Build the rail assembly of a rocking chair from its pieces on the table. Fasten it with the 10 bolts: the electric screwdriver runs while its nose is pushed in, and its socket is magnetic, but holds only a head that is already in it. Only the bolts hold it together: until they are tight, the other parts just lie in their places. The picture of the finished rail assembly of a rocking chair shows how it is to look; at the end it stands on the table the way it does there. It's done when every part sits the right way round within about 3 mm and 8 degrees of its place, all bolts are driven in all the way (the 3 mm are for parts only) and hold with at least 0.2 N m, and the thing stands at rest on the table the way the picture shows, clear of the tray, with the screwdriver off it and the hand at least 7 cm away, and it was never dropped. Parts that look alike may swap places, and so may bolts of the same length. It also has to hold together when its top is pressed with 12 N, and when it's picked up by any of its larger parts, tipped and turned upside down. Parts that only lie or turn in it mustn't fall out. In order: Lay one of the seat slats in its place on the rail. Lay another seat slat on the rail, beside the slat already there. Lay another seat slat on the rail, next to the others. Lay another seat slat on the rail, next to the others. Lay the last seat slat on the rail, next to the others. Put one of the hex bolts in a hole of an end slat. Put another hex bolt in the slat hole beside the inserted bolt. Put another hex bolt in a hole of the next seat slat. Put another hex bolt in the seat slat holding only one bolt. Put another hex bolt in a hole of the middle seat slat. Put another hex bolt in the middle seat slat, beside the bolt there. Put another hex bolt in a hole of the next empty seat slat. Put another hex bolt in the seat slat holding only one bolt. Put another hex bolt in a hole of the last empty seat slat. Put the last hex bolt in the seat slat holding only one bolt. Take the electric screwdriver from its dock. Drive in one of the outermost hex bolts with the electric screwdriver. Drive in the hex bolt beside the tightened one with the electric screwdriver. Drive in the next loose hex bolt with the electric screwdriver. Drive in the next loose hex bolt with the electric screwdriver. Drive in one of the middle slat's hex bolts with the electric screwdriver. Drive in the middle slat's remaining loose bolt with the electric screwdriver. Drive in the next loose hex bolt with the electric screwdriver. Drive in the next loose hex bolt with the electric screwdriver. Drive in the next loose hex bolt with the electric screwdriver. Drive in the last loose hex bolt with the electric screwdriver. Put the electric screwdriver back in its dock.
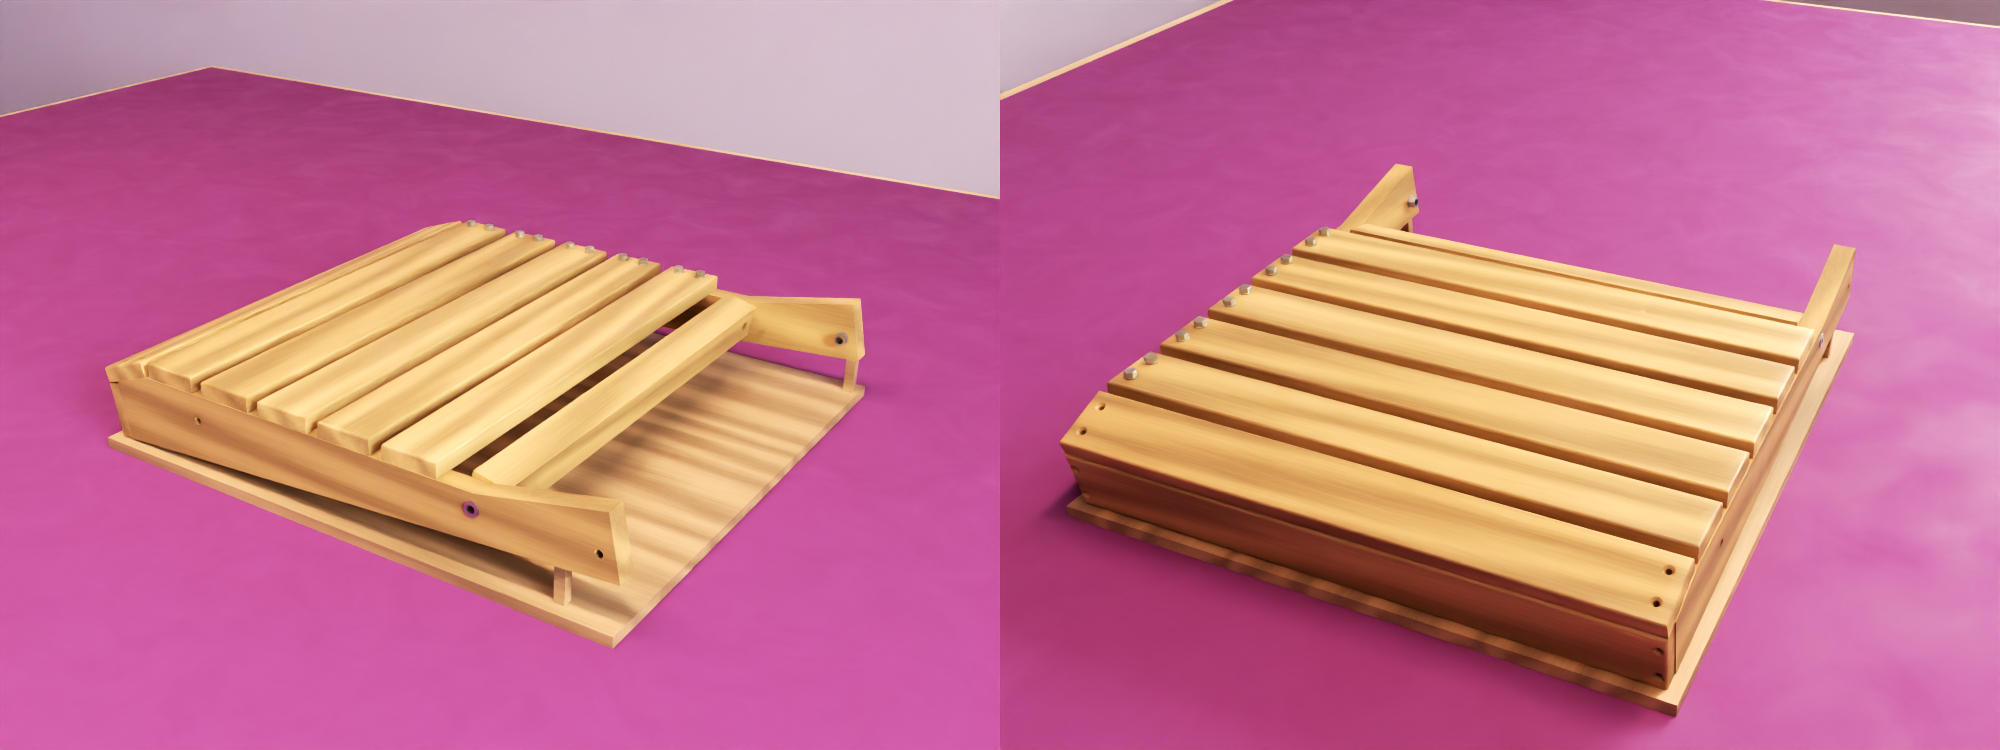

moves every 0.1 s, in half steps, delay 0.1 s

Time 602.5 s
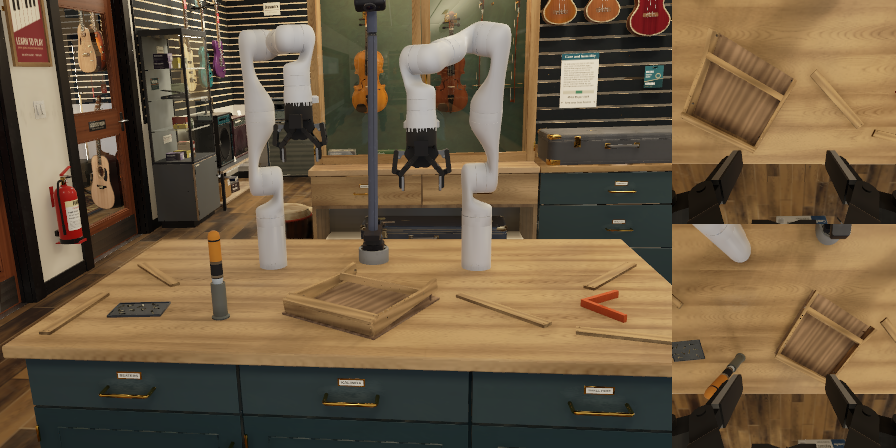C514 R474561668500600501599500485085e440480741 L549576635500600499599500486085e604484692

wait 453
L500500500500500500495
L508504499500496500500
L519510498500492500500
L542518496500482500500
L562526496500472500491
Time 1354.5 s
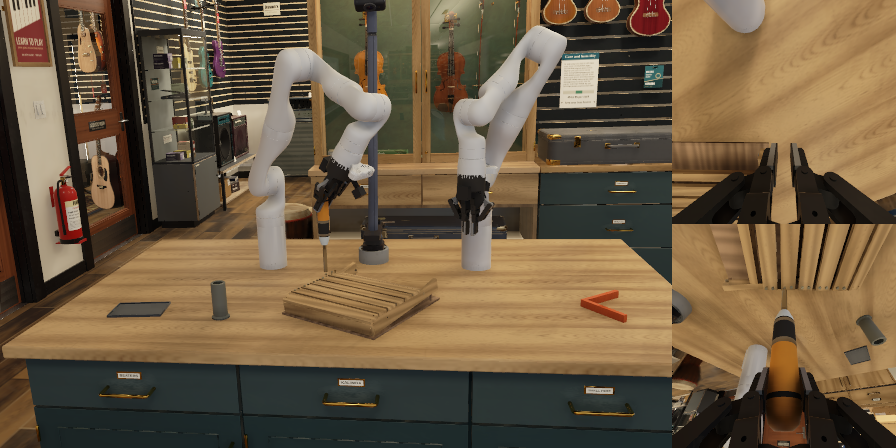C514 R484592669458584534438500422031e472496698 L586611664498600500578501438014e644490700

R502506499
R502504499
R503502501
R501500502
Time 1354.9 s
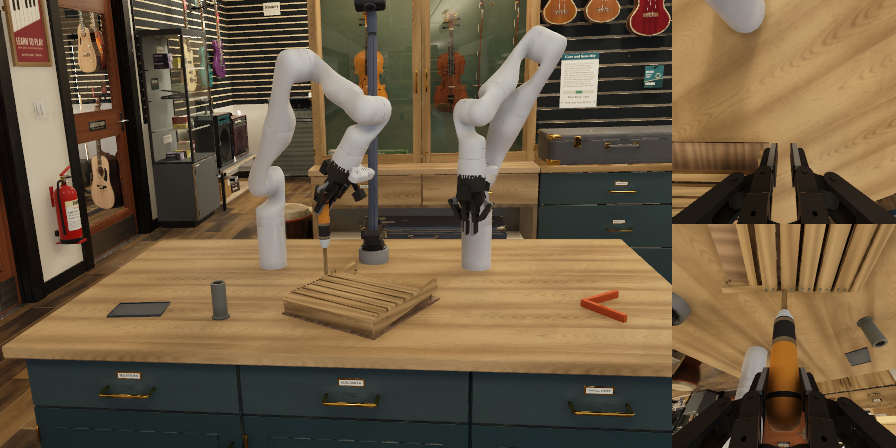C514 R484593669458584534438500422031e472496697 L586611664498600500578501438014e644490700

hold
hold
R500502500
hold
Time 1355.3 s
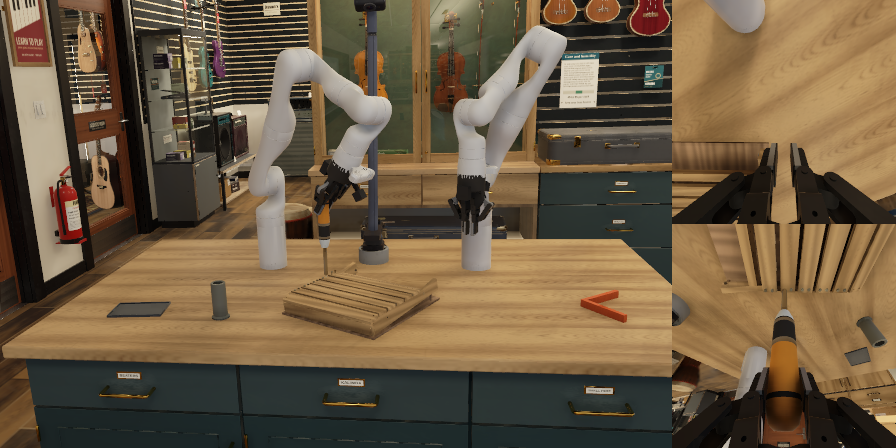C514 R484593669458584533438500422031e472496697 L586611664498600500578501438014e644490700

R500504500
hold
R498506501
hold
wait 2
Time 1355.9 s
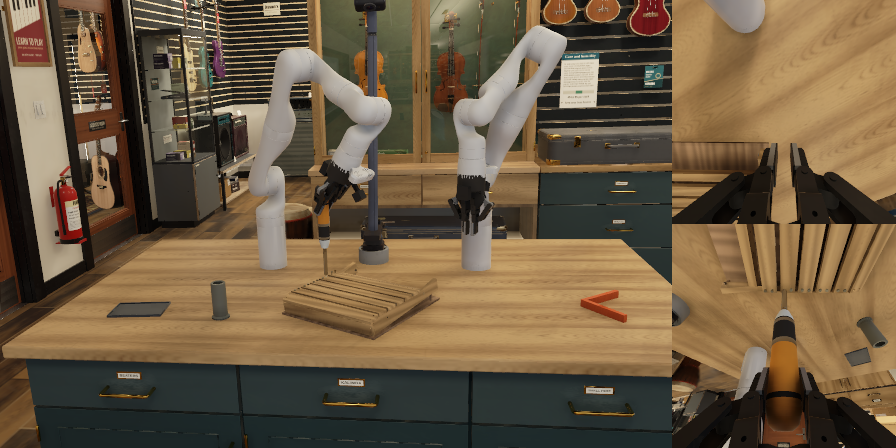C514 R484593669458584533438500422031e472496697 L586611664498600500578501438014e644490700

R501506502
hold
R500506500
R498508501
R498510501
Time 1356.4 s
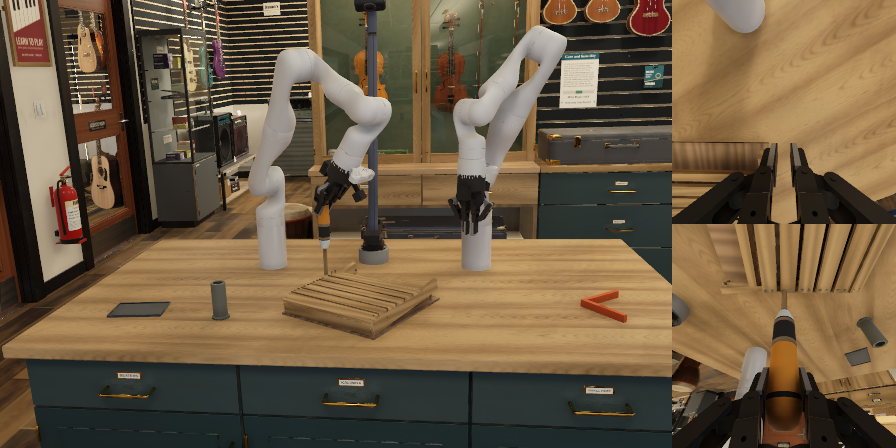C514 R484593669458584533438500422031e472496697 L586611664498600500578501438014e644490700

R498512501
R500512500
R500514500e511504500
hold
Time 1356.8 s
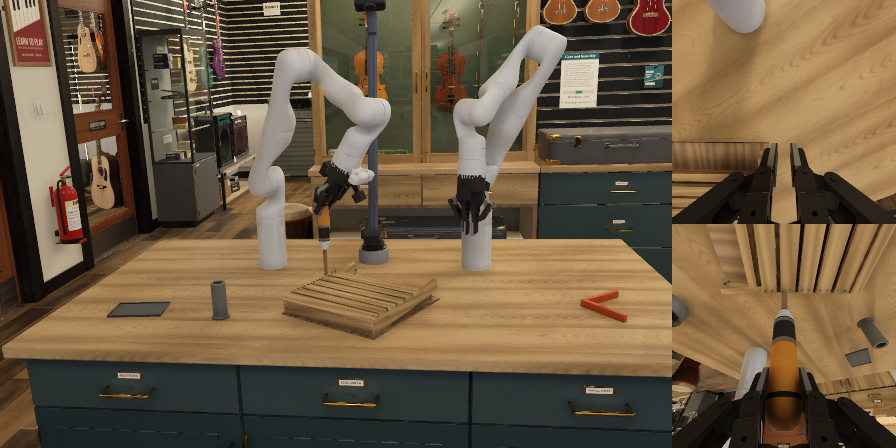C514 R484594669458584533438500422031e472496697 L586611664498600500578501438014e644490700

hold
hold
hold
hold
